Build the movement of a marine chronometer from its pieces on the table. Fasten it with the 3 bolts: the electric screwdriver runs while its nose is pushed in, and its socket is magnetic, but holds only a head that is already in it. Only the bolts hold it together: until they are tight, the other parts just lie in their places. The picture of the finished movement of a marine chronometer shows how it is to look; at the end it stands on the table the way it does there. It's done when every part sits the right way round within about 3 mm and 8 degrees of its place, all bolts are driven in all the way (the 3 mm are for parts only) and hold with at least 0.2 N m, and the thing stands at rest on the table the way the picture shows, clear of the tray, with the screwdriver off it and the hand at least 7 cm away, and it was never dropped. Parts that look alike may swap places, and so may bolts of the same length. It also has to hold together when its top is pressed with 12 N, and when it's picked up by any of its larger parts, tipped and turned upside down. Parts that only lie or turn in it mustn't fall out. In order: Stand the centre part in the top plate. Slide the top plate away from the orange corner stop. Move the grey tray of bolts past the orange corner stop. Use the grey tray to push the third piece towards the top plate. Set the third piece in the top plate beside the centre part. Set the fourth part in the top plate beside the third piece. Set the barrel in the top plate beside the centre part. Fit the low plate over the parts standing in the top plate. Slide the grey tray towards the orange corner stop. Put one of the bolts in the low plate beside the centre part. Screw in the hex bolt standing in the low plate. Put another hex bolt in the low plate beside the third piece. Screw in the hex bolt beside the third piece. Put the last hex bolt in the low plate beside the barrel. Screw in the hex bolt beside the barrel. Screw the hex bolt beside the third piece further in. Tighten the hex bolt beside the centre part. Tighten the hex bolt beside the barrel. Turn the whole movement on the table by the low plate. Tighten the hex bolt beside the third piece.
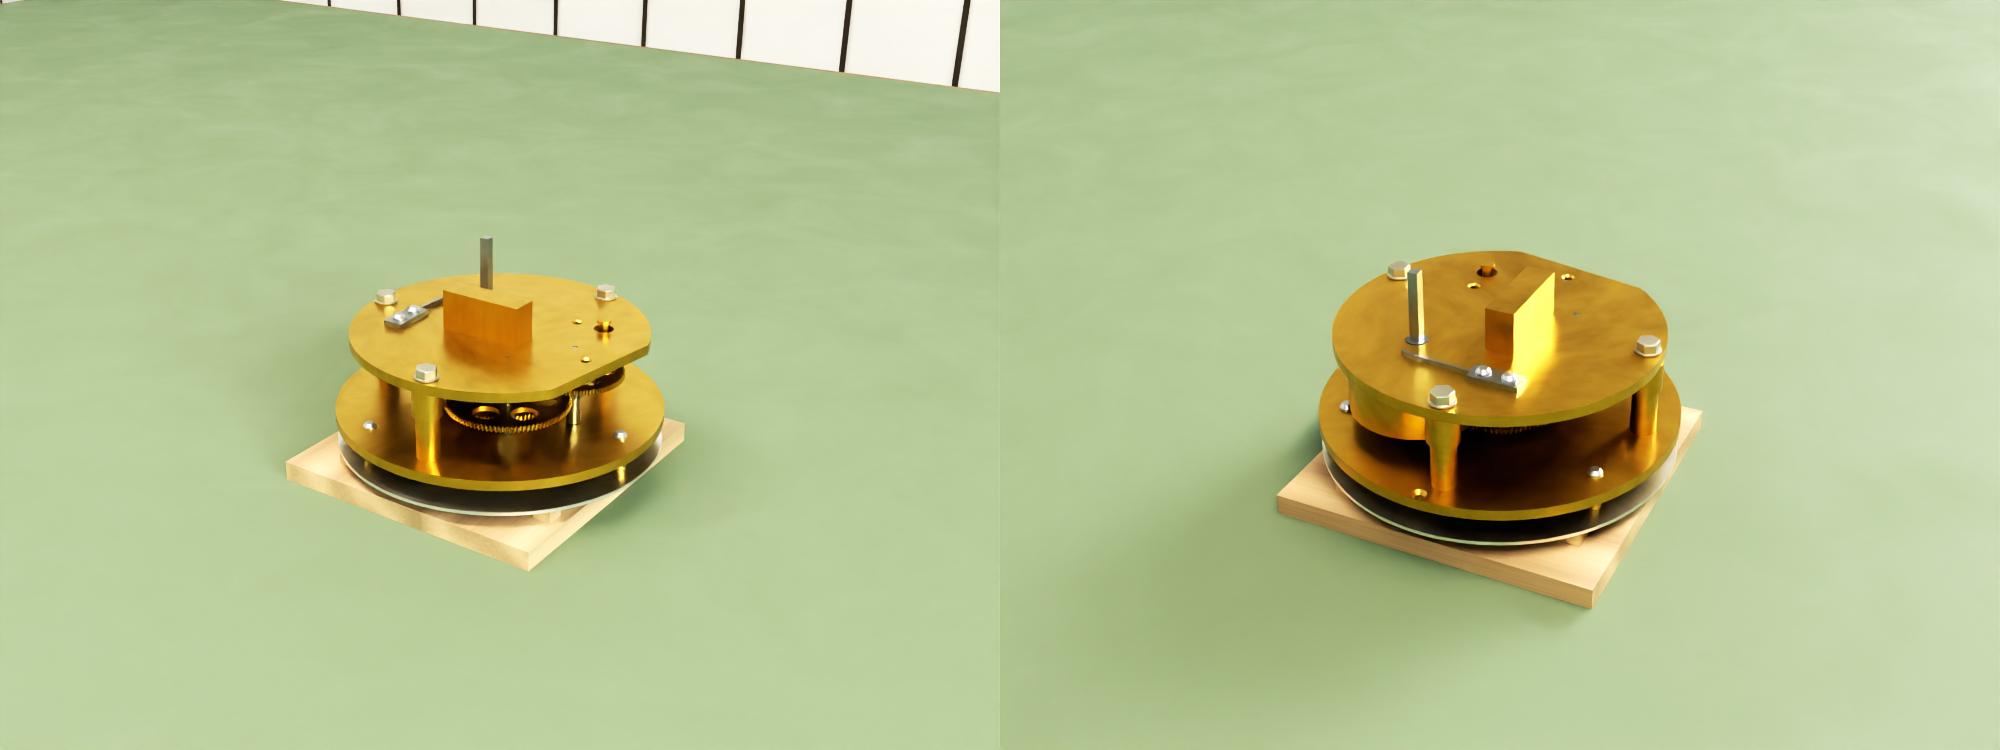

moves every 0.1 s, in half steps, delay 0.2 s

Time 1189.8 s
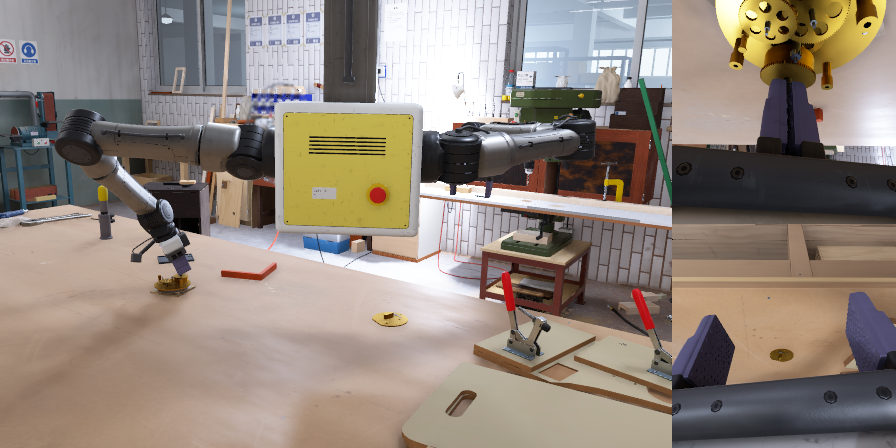C513 R600576685494599490593502463093e649528619 L395626653535592519459497591002e356528587

hold
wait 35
L500500500500500500515
L500500500500500500514
hold
hold
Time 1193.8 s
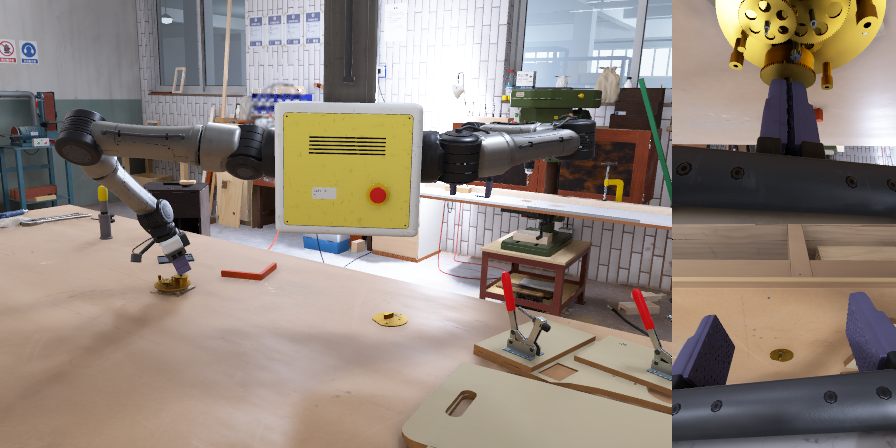C513 R600576685494599490593502463093e649528619 L395626653535592519459497591002e356528587

hold
hold
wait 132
R498502499500500500471
R482508497503498499500 L500486500e501498487
R462514492504496500500e494502508 L500470500
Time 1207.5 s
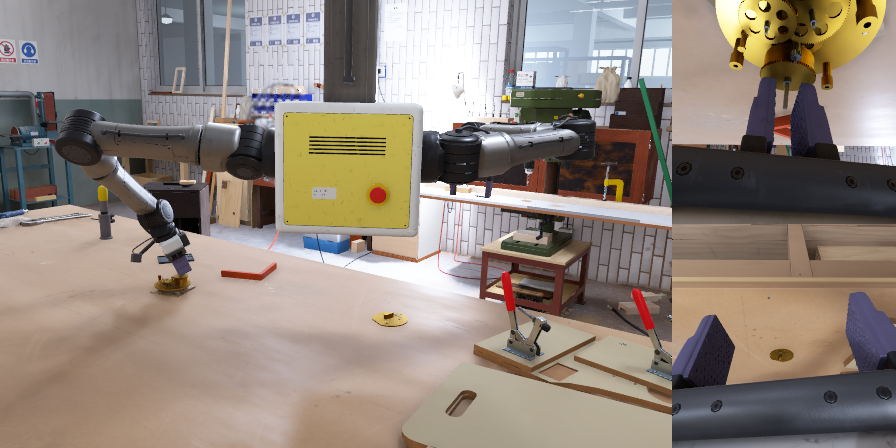C513 R600576685494599490593502463093e649528619 L395626653535592519459497591016e356528587

R438522486507494499500 L500460500
R423528482509494500500 L503456503498498499500
R410538481510492498500 L510460513496492500500
R406540481512492498500 L519464521490484502500
R406538481512492498500 L528466532488476503500
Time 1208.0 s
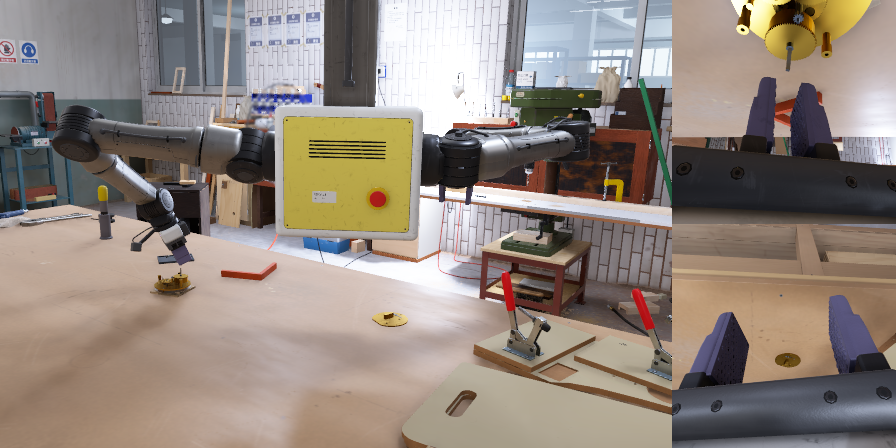C513 R586581682496600495594503467064e647530622 L396618653535592519457497590016e357526583

R407536479511492500500 L533466538486472503500
R405538478511492500500e456512557 L534466543484470502500
R403540478512492498500 L534464543483468504500e499526539
R404538480510492498500e440516563 L534464543485468504500
R407538477510492498500 L537468540485468504500
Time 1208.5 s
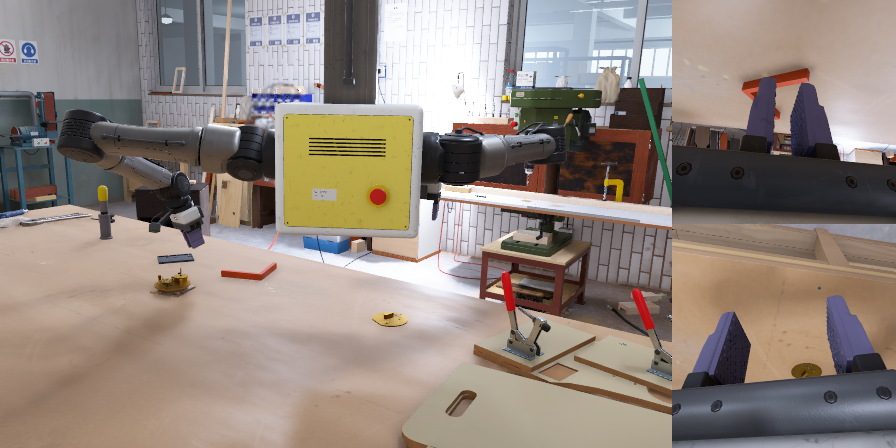C513 R563591677497600504596504474064e638533635 L402610661529594515440506580016e356528588

R405532478512492498500 L538464543487468505500
R407540479510492498500 L539470545486468507500
R407538479510492498500 L538466543486468507500
R405536478512492497500e405526553 L541466542487466505500
R406536477512492497500 L541466542487466505500
